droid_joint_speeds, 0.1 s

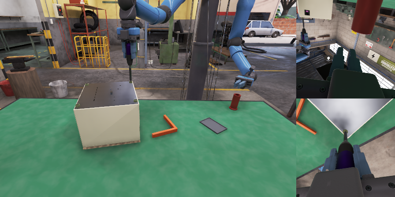R joints 24 54 50 0 -104 -11, 657 -476 338, 0 0 -100, -23 -97 0, 31. L joints 18 -12 71 107 -62 55, 457 136 144, 76 -65 -2, 65 76 1, 12. Torso joints 802. Base. Camera 1379 -281 492, -88 -13 -46, -15 99 1

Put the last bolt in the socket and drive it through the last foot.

[0.00, -0.01, -0.01, 0.00, 0.02, 0.00, 0.77, 0.00, 0.00, 0.00, 0.00, 0.00, 0.00, 0.88, 0.000, 0.000, 0.000, 0.00]
